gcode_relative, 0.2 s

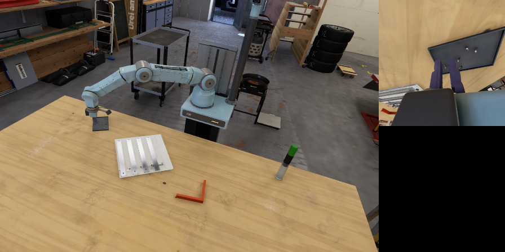R 472 -560 810, 0 0 -100, -85 -53 0, 12. Base. Camera 1408 273 1691, -79 -20 -58, -32 94 12

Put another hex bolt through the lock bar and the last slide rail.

G91 G1 X0.2 Y1.4 Z-9.0
